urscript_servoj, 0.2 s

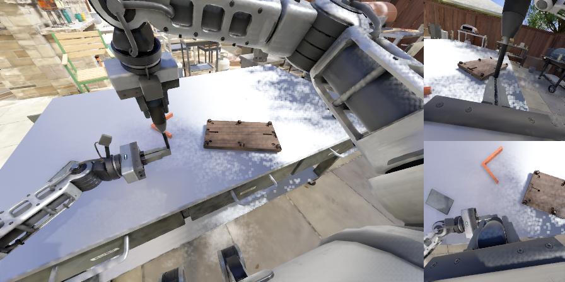R joints 105 14 -82 97 -92 94 -109, 442 16 251, 32 6 -95, 20 -98 0, 34. L joints 36 45 -57 101 -39 34 -89, 438 24 106, 17 -98 -7, -98 -17 0, 3. Torso joints 325. Base. Head -18 45. Camera 118 -24 441, 67 -21 -71, -30 -95 0
servoj([1.8301, 0.2510, -1.4324, 1.6954, -1.6089, 1.6399, -1.8940]) # right
rq_move(176) # right
servoj([0.6271, 0.7894, -0.9885, 1.7614, -0.6741, 0.5996, -1.5601]) # left
rq_move(248) # left
set_torso([0.325])
set_base([0.000, 0.000, 0.0000])
set_head([-0.3062, 0.7845])

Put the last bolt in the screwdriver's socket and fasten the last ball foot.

servoj([1.8249, 0.2502, -1.4372, 1.6989, -1.6111, 1.6366, -1.8893]) # right
rq_move(199) # right
servoj([0.6243, 0.7887, -0.9832, 1.7632, -0.6692, 0.5999, -1.5626]) # left
rq_move(245) # left
set_base([0.000, 0.000, -0.0003])
